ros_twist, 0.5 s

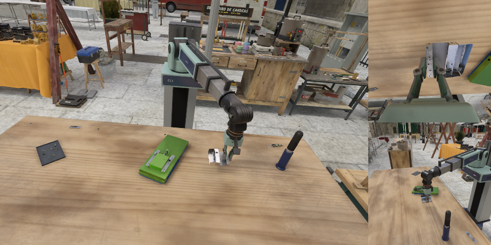R 661 233 92, 0 -2 -100, -4 -100 2, 13. Base. Camera 1270 -1 686, -82 3 -57, -1 100 8

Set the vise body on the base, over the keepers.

twist: {linear: {x: 0.002, y: -0.229, z: 0.027}, angular: {x: 0.01, y: 0.00, z: 1.06}}
gripper: {position: 0.000}
cmd_vel: {linear: {x: 0.000, y: 0.000}, angular: {z: 0.000}}
